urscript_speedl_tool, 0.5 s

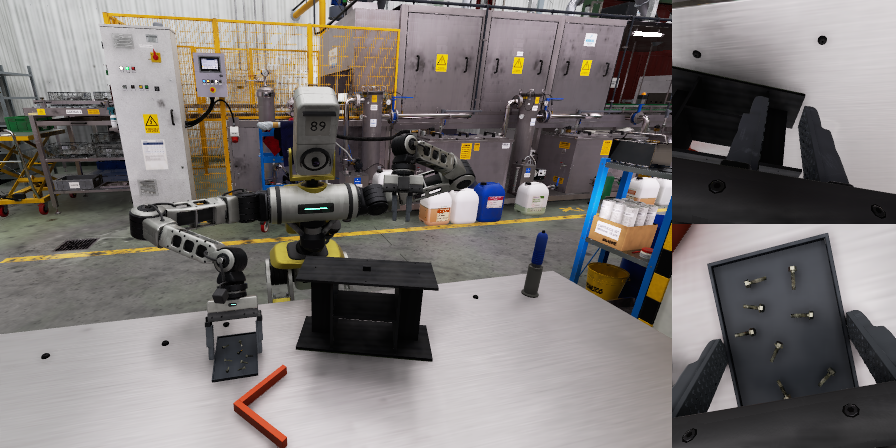R -226 555 673, 10 89 -44, -98 0 -22, 96. L 193 328 979, -4 94 -34, 99 0 -12, 26. Base. Camera 570, 0 34 94, 100 -1 0

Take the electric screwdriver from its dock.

speedl(in_tool([-0.002, -0.001, 0.006, 0.01, 0.00, -0.02]), a=5) # right
rq_move(0) # right
speedl(in_tool([0.000, 0.000, 0.000, 0.00, 0.00, 0.00]), a=5) # left
rq_move(194) # left
set_base([0.000, 0.000, 0.000])
